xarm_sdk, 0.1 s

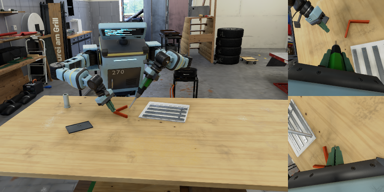R 548 -155 98, 4 45 -89, 56 -75 -35, 2. L 558 40 230, -5 -57 -82, -54 70 -46, 33. Base. Camera 1881 -287 681, -91 23 -35, 25 97 -2
right.set_servo_cartesian([547.9, -154.5, 97.7, -158.5, -16.1, 30.2])
right.set_gripper_position(14)
left.set_servo_cartesian([558.0, 40.0, 230.1, -150.7, -20.4, -153.4])
left.set_gripper_position(253)
base.move(0.0, 0.0, 0.0)

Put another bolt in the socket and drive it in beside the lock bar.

right.set_servo_cartesian([548.1, -125.6, 93.1, -161.5, -26.0, 47.6])
right.set_gripper_position(0)
left.set_servo_cartesian([557.9, 40.4, 231.1, -150.6, -20.4, -153.4])
left.set_gripper_position(1)
base.move(-0.1, -0.2, 0.0)
